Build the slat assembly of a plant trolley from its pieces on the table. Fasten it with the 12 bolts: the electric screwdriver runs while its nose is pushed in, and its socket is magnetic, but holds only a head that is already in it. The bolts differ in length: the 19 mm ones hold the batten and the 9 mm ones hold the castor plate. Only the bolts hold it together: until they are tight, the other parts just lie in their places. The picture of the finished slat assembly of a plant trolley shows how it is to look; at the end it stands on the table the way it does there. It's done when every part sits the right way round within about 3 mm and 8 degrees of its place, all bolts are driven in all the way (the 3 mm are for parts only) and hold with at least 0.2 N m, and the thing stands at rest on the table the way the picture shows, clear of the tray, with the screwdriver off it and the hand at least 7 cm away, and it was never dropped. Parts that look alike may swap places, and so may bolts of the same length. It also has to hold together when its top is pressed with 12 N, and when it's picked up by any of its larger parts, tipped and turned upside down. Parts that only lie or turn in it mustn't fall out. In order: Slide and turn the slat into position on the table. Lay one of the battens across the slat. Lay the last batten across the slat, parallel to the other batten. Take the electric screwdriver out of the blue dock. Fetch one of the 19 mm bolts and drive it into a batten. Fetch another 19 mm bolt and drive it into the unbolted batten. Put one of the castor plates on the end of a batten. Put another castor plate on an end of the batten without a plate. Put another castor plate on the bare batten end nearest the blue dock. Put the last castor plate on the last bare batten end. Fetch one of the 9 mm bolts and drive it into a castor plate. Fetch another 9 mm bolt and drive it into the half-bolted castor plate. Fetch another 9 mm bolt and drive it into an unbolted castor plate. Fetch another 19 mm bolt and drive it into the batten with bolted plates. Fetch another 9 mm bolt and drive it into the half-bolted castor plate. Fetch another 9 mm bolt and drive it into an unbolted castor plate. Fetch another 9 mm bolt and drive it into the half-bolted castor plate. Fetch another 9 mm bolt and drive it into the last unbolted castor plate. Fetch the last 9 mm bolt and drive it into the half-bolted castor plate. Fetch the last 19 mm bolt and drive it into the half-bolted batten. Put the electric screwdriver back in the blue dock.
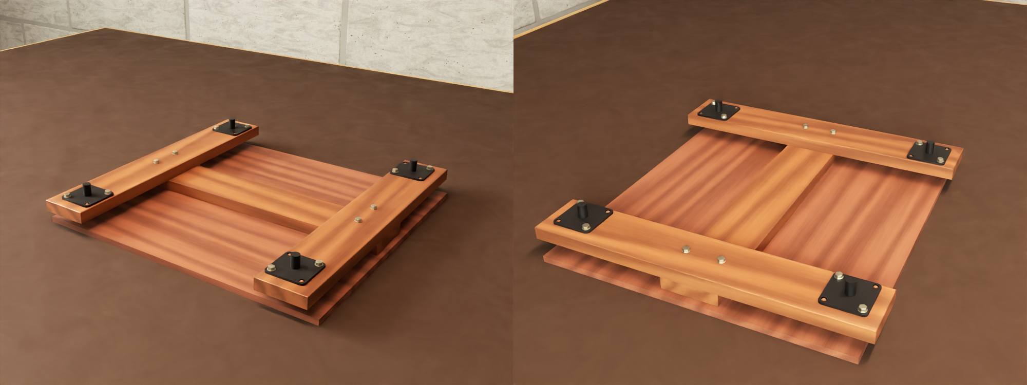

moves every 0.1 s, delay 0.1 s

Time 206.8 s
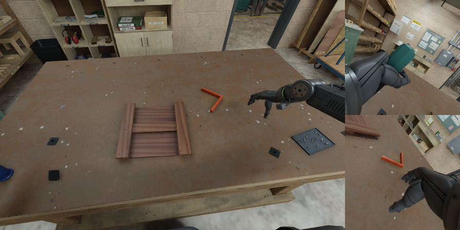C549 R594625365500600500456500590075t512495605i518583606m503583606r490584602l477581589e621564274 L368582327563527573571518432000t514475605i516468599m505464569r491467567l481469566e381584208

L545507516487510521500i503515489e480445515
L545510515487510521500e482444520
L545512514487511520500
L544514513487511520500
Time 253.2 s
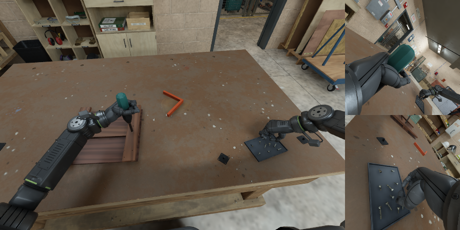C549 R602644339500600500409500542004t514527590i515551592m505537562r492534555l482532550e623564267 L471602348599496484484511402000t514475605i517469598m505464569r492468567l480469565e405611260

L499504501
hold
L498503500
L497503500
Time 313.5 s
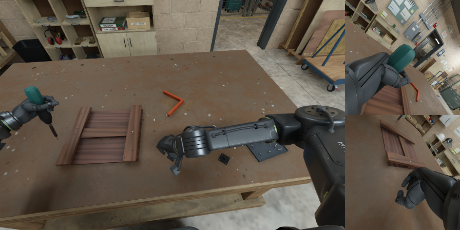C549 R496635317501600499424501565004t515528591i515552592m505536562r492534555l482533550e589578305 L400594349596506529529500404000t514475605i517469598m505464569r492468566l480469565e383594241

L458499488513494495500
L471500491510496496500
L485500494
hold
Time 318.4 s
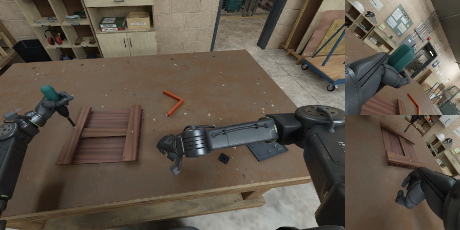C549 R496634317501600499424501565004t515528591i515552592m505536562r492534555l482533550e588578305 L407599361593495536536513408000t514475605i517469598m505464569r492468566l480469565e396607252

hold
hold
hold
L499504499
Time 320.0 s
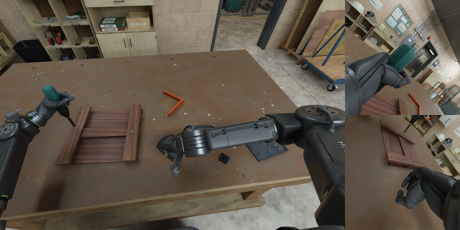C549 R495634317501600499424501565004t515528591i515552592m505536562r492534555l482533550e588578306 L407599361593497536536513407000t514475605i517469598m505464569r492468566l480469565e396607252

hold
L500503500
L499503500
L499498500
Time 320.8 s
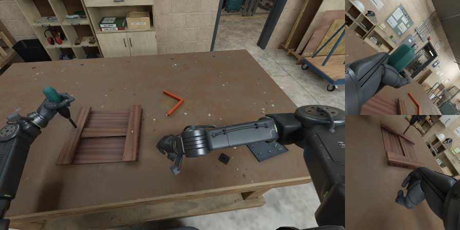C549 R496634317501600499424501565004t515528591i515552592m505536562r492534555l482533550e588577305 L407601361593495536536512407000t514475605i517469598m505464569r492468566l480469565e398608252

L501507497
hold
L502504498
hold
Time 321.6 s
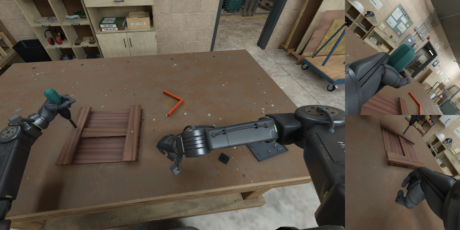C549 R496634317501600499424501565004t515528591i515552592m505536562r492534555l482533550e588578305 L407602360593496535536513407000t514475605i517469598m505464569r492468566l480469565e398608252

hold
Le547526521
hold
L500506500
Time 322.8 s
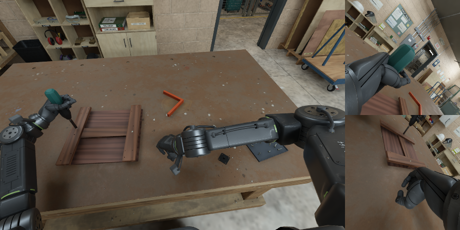C549 R496635317501600499424501565004t515528591i515552592m505536562r492534555l482533550e588578305 L408602361593496535536513407000t514475605i517469598m505464569r492468566l480469565e409615258

hold
hold
hold
hold
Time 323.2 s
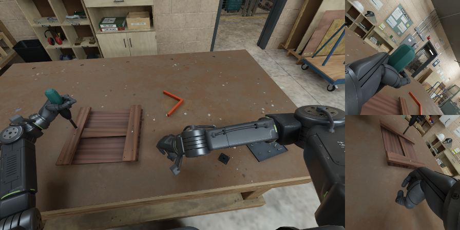C549 R496635317501600499424501565004t515528591i515552592m505536562r492534555l482533550e588578305 L408603361593496535536513407000t514475605i517469598m505464569r492468566l480469565e409615258

Le508502505
L500503499
hold
L500504499
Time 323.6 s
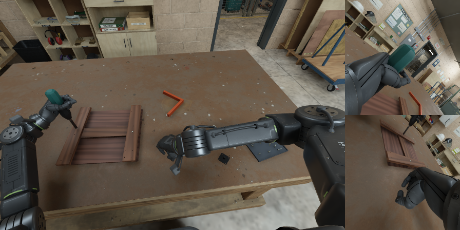C549 R496635317501600499424501565004t515528591i515552592m505536562r492534555l482533550e588578305 L408603361593496535536513407000t514475605i517469598m505464569r492468566l480469565e411615258

hold
hold
hold
hold
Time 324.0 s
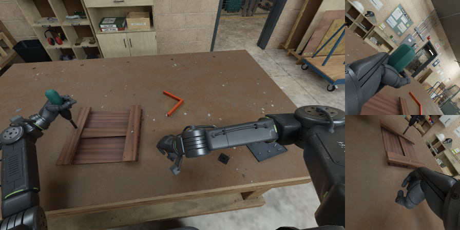C549 R495635317501600499424501565004t515528591i515552592m505536562r492534555l482533550e588578305 L407603361593496535536513407000t514475605i517469598m505464569r492468566l480469565e411616259

L501504499
hold
hold
hold
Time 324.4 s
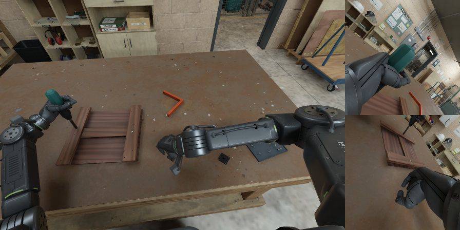C549 R495635317501600499424501565004t515528591i515552592m505536562r492534555l482533550e588578305 L408603361593496535536513407000t514475605i517469598m505464569r492468566l480469565e411616259

L500504500
hold
hold
hold
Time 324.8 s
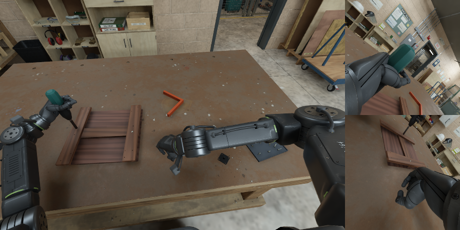C549 R495635317501600499424501565004t515528591i515552592m505536562r492534555l482533550e588578305 L407603361593496535536513407000t514475605i517469598m505464569r492468566l480469565e411615259

hold
hold
L500504499
hold
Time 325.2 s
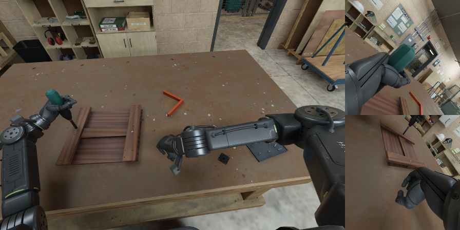C549 R495635317501600499424501565004t515528591i515552592m505536562r492534555l482533550e588578305 L407603361593496536536513407000t514475605i517469598m505464569r492468566l480469565e411615259

hold
L501504499
hold
hold
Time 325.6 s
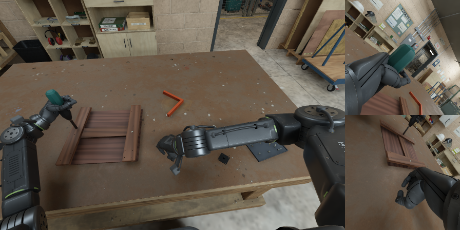C549 R495635317501600499424501565004t515528591i515552592m505536562r492534555l482533550e588578305 L407603361593496536536513407000t514475605i517469598m505464569r492468566l480469565e411615259

L500504499
hold
L500504499
hold
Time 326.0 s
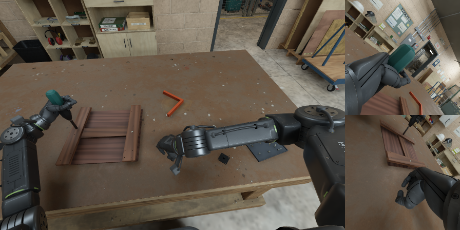C549 R495635317501600499424501565004t515528591i515552592m505536562r492534555l482533550e588578306 L407604361593497536536513407000t514475605i517469598m505464569r492468566l480469565e411616259

hold
hold
hold
Le512504507
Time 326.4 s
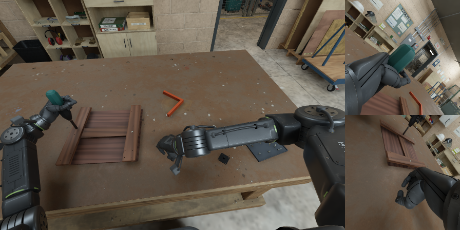C549 R495635317501600499424501565004t515528591i515552592m505536562r492534555l482533550e588578305 L407604361593496536536513407000t514475605i517469598m505464569r492468566l480469565e411616259

hold
L500501499
L500499499
L500497498
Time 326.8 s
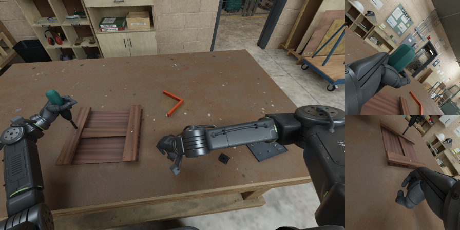C549 R495635317501600499424501565004t515528591i515552592m505536562r492534555l482533550e588578305 L407604361593496535536513407000t514475605i517469598m505464569r492468566l480469565e414616260

L500496498
hold
L501498499
hold
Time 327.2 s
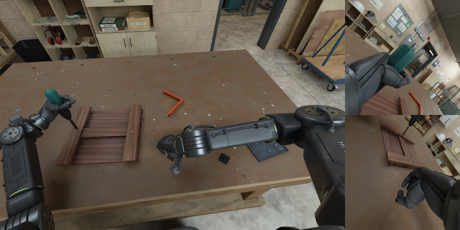C549 R496634317501600499424501565004t515528591i515552592m505536562r492534555l482533550e588578305 L408603360593496535536513407000t514475605i517469598m505464569r492468566l480469565e414616260

hold
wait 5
L501502499
L501505499
L501508499
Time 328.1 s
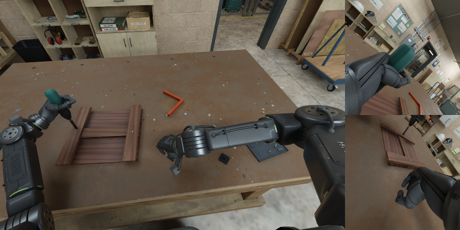C549 R496635317501600499424501565004t515528591i515552592m505536562r492534555l482533550e588578305 L408603360593496535536513407000t514475605i517469598m505464569r492468566l480469565e414616260

L501508499
L501505499
hold
hold
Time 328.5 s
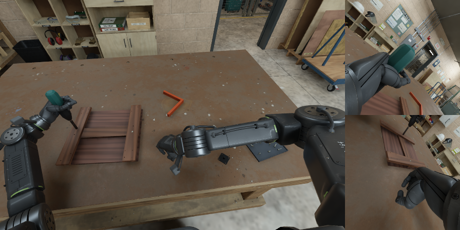C549 R495635317501600499424501565004t515528591i515552592m505536562r492534555l482533550e588578306 L407604361593496536536513408000t514475605i517469598m505464569r492468566l480469565e414616260

hold
hold
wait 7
Le506501503
hold
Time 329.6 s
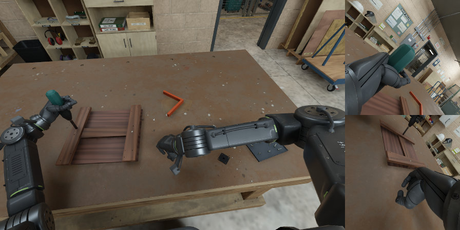C549 R495635317501600499424501565004t515528591i515552592m505536562r492534555l482533550e588578306 L407604361593497535535513407000t514475605i517469598m505464569r492468566l480469565e414616260

hold
hold
hold
hold
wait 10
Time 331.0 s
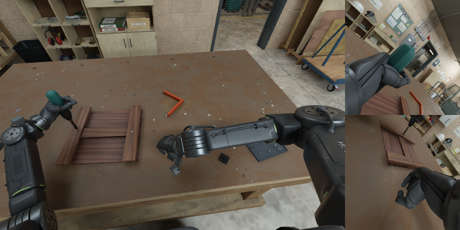C549 R495635317501600499424501565004t515528591i515552592m505536562r492534555l482533550e588578305 L407604361593497535536513407000t514475605i517469598m505464569r492468566l480469565e415616261

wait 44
L503501499500500500500
L507498500499500503500
L514498501499500509500
L521502501498500514500
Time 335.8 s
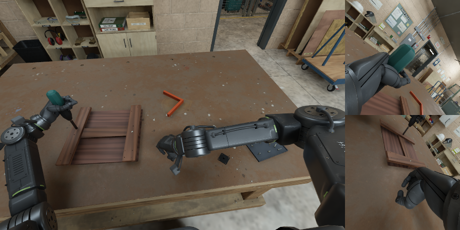C549 R496635317501600499424501565004t515528591i515552592m505536562r492534555l482533550e588578305 L408604361594498535535514407000t514475605i517469598m505464569r492468566l480469565e415617261

L526507502498500519500
L530511502497500522500
L530514503497500523500
L530516502497500524500
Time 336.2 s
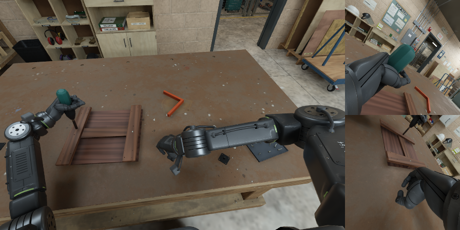C549 R496635317501600499424501565004t515528591i515552592m505536562r492534555l482533550e588578305 L416606361592516535532518407000t514475605i517469598m505464569r492468566l480469565e415618258

L529514502497500525500
L528511502497500525500
L523503498496500524500
L517495491495501524500
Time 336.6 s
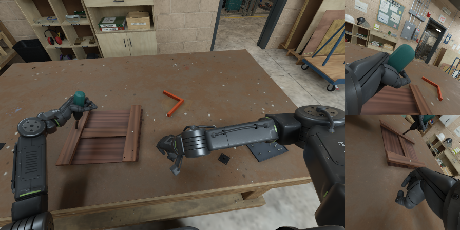C549 R496635316501600499424501565004t515528591i515552592m505536562r492534555l482533550e588578305 L425612362585541534527523406000t514475605i517469598m505464569r492468566l480469565e415618256

L512491485493502524500
L507490480492503524500
L504492478491503524500
L501494477491503524500
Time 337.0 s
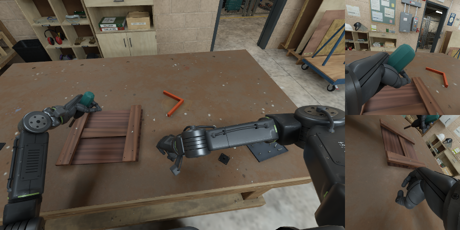C549 R496635316501600499424501565004t515528591i515552592m505536562r492534555l482533550e588578305 L429612359572563530520523405000t514475605i517469598m505464569r492468566l480469565e410617253

L499496476491504524500
L497498475490504524500e474484494
L495501473490504524500e469478492
L493503472490504524500e464473489
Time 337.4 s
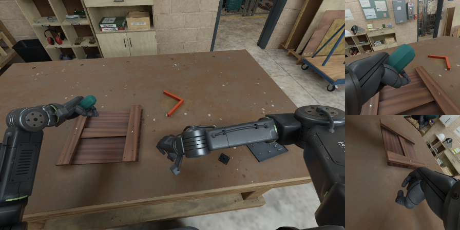C549 R496635316501600499424501565004t515528591i515552592m505536562r492534555l482533550e588578305 L428612351554582521511518402000t514475605i517469598m505464569r492468566l480469565e403613251

L491506471490504524500e463469487
L489508470490504524500e463466487
L488510470491503523500e466465487
L487511472491503522500e469466488
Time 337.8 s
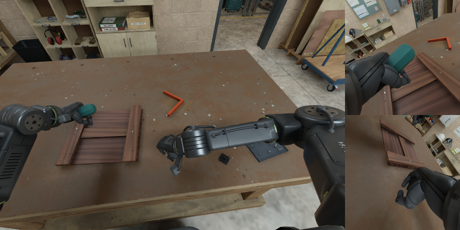C549 R496635317501600499424501565004t515528591i515552592m505536562r492534555l482533550e588578305 L425614343532594511504510401000t514475605i517469598m505464569r492468566l480469565e393605247

L488510476492503518500e475470491
L490507482494502514500e482476494
L494503488
L497500493498501505500
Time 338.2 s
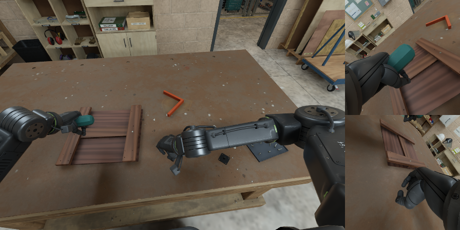C549 R496635317501600499424501565004t515528591i515552592m505536562r492534555l482533550e588578305 L420618335512599502500502400000t514475605i517469598m505464569r492468566l480469565e384595244

hold
hold
hold
hold
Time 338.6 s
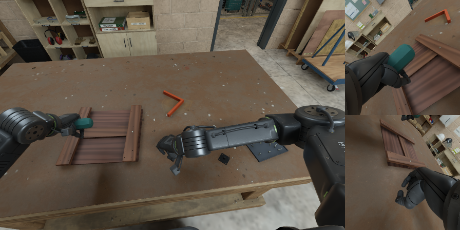C549 R496635317501600499424501565004t515528591i515552592m505536562r492534555l482533550e588578305 L419619333508600501499501400000t514475605i517469598m505464569r492468566l480469565e383593243

L501498499500500500500
Rt500499500i500501501
Rt500494506i498507508
Rt499481513i497521514
Rt500470513i498530512
Rt500469507i500526505
Rt499478500i501518498
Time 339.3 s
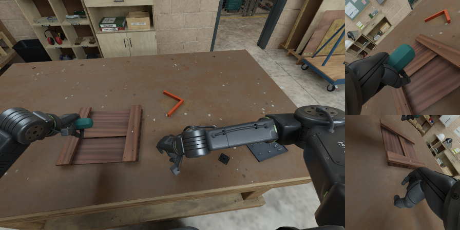C549 R496635317501600499424501565030t515512603i512571606m505536562r492534555l482533550e588578305 L419619333508600501499501400000t514475605i517469598m505464569r492468566l480469565e383593243

Rt498489498
Ri500504499
hold
hold
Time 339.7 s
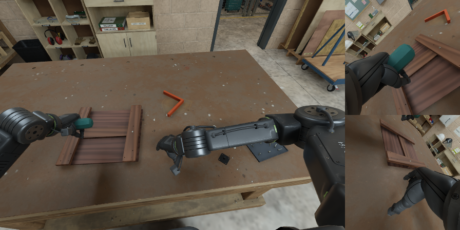C549 R496635317501600499424501565059t513490603i513587604m505536562r492534555l482533550e588578305 L419619333508600501499501400000t514475605i517469598m505464569r492468566l480469565e383593243

hold
R505499500t500510501i500496501
R513500501500498500500t500516501i500490501
R526500504500497501500t500516501i500485501
R541501506500494501500t500513500i500486500
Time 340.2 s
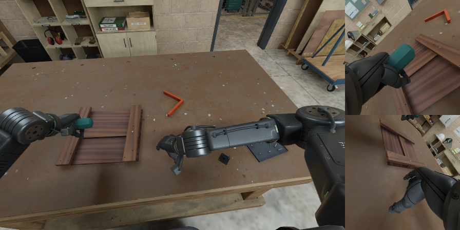C549 R497635317501600499424501565051t513497604i513585605m505536562r492534555l482533550e590577304 L419619333508600501499501400000t514475605i517469598m505464569r492468566l480469565e383593243

R554501509500493501500t500513500i500487500
R563500510501491500500t500514500i500487500e551472466
R567499512501491500500t500513500i500487500
R569499514500490500500t500509500i500488500
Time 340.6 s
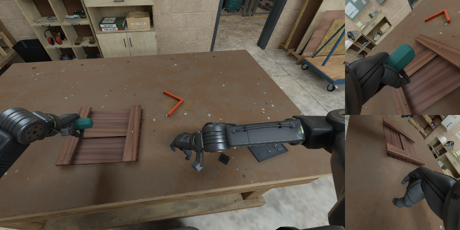C549 R511635319500600499419501559025t513514604i513567605m505536562r492534555l482533550e603572296 L419619333509600501499501400000t514475605i517469598m505464569r492468566l480469565e383593243

R569500515500491501500t500502499i500496499
R570500515500491501500t501510497i501489497m501500498r500500498l500500498
R568500515501491501500t501518494i502482494m501500497
R564500513501491500500t501519495i502482495r500500497l501500498
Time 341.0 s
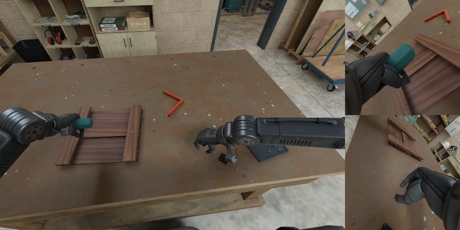C549 R533635324500600499413500550011t513522604i513557604m505536562r492534555l482533550e616563283 L419619333509600501499501400000t514475605i517469598m505464569r492468566l480469565e382593243

R556499511501492500500t501513496m500500497l501500498
R544499508500494500500t499488504i498511504m500500502r500500502l500500501
R530499505500495500500m500500502r500500502
R517499503l500500502
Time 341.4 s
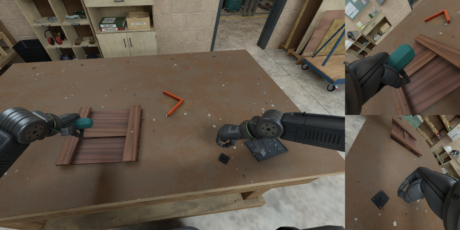C549 R551635327500600500409500542000t513535601i514545602m506536559r492534553l483533547e622559273 L419619333508600501499501400000t514475605i517469598m505464569r492468566l480469565e382593243

Rm499500502r500500501
Ri500502501l500500501
R501499499500500500500
hold
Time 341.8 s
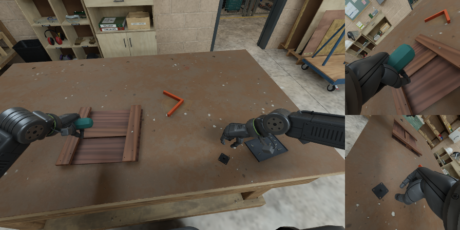C549 R555635328500600500408500540010t513523604i513555605m505536562r492534555l482533549e623559271 L419619333508600501499501400000t514475605i517469598m505464569r492468566l480469565e382593243

hold
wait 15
R499503494
R498508489
R496513482
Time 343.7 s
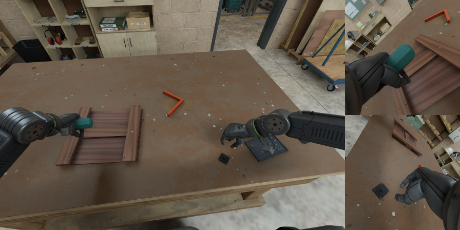C549 R555636328499600500408500540011t513523604i513556606m505536562r492534555l482533550e623559271 L419619333508600501499501400000t514475605i517469598m505464569r492468566l480469565e382593243

R495517478500501500500
R495518479
R496518485
R498517491
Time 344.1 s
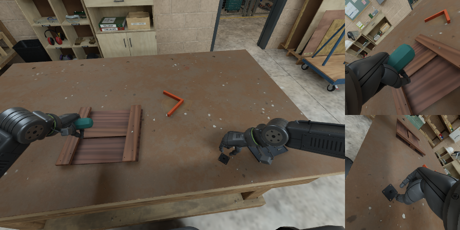C549 R554641322500600500409500541011t513523604i513556606m505536562r492534555l482533550e623560270 L419619333508600501499501400000t514475605i517469598m505464569r492468566l480469565e382593243

R499515496e496502508
R500512498
hold
hold
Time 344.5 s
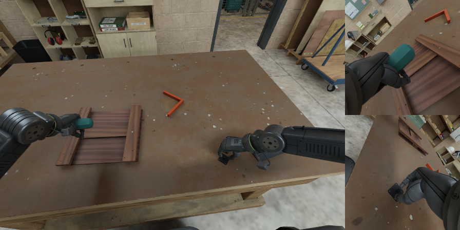C549 R553646321499600500409500541011t513523604i513556606m505536562r492534555l482533550e622562272 L419620333508600501499501400000t514475605i517469598m505464569r492468566l480469565e382593243

hold
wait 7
R501501498
R501501497
R501502497
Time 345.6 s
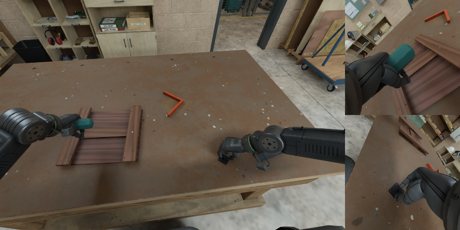C549 R553647321499600500409500541011t513523604i513556606m505536562r492534555l482533550e622562272 L419620333508600501499501400000t514475605i517469598m505464569r492468566l480469565e383593243

R500501498
hold
R500500499t500503500i500496500
Rt500504499i500495499
Rt501507499i501493498m500500498r500500498l500500498
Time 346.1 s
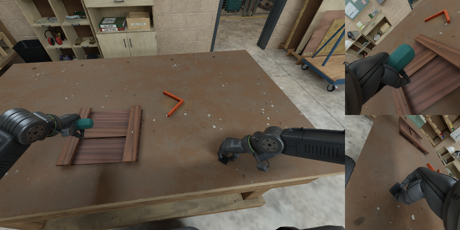C549 R553647320499600500409500541010t513523604i513555606m505536562r492534555l482533550e622562272 L419620333508600501499501400000t514475605i517469598m505464569r492468566l480469565e382593243

Rt501506499i501493498m501500497
R500500499t500504499i500497499r500500497l501500498
Ri500498500m500500497l501500498
Rt500502500i500498500r500500498
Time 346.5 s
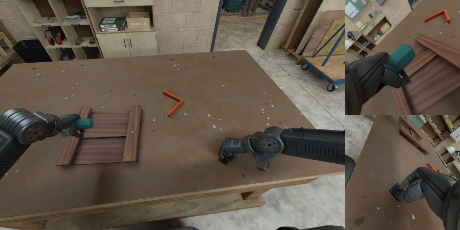C549 R553648320499600500409500541000t513529603i513548604m506536559r492534553l482533547e622562272 L419620333508600501499501400000t514475605i517469598m505464569r492468566l480469565e382593243

R500500499t500502500m500500498r500500498l500500498
Rm500500498
Rt500503499i500497499m500501498r500501498l500501499
Rl500501499
R500501499
Rt500503499
hold
hold
R500500499
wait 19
R501493499
R501484498
